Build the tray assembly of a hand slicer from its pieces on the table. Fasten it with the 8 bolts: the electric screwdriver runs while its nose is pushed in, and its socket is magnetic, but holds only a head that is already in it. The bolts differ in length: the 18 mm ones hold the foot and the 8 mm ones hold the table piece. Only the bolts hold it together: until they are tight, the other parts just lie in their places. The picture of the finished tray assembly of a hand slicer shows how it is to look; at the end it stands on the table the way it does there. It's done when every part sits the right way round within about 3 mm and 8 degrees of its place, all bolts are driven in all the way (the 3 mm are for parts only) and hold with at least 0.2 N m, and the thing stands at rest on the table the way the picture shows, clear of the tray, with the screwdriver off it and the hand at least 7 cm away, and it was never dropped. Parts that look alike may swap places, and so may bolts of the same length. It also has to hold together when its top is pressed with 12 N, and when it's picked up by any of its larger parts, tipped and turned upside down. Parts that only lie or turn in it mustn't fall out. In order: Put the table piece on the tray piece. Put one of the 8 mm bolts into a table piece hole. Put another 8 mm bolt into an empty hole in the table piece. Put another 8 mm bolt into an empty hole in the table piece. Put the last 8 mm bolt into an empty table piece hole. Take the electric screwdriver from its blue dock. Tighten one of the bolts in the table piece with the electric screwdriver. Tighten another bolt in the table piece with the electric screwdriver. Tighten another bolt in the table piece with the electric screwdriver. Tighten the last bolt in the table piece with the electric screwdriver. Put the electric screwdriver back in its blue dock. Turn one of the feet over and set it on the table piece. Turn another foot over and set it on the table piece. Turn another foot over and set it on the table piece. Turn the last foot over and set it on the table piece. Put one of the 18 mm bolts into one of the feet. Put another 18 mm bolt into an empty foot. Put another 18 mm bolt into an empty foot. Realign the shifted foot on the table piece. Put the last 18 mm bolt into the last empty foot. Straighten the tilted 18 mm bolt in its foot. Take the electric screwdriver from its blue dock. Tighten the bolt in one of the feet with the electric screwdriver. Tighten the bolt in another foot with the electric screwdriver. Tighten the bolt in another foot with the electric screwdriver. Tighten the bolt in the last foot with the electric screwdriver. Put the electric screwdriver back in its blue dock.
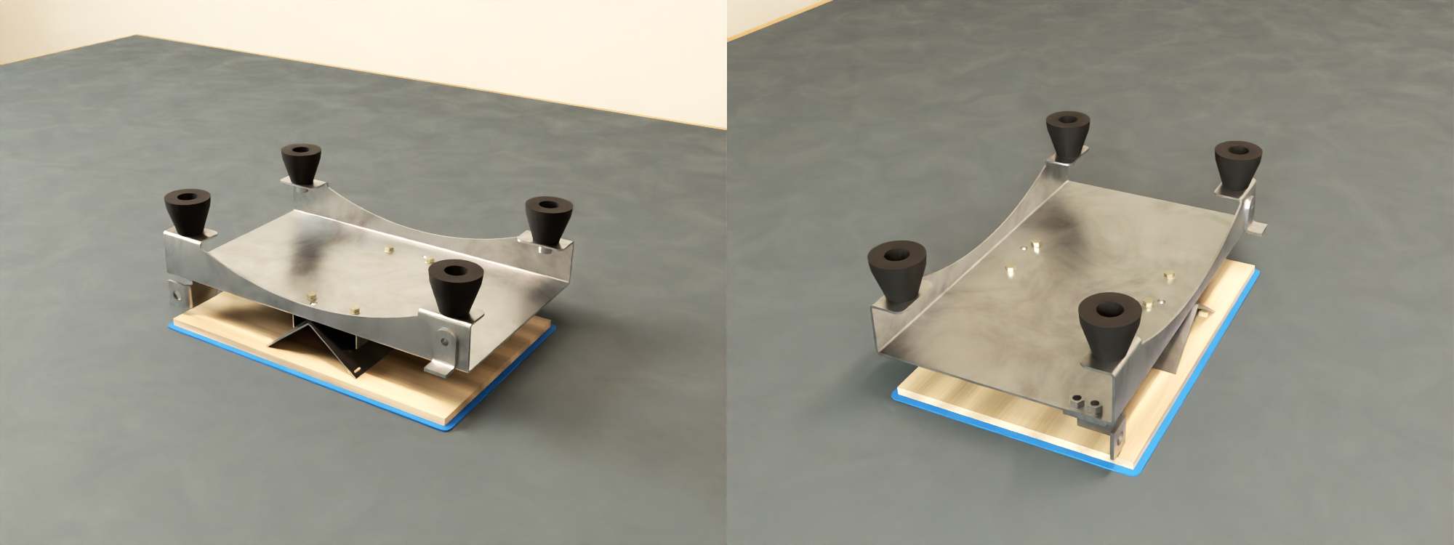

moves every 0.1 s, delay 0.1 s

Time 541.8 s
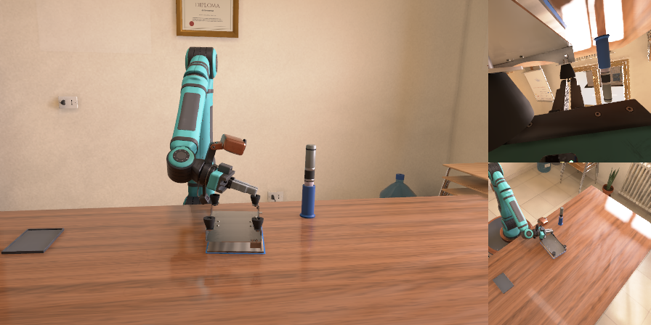C512 R510577527594527480520503598006

hold
hold
hold
hold
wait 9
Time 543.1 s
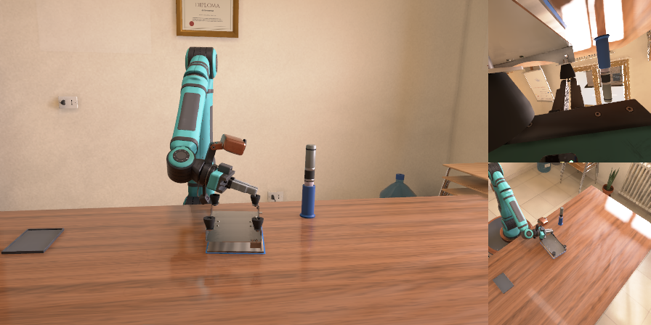C512 R510577527594527480520503598006

hold
hold
hold
hold
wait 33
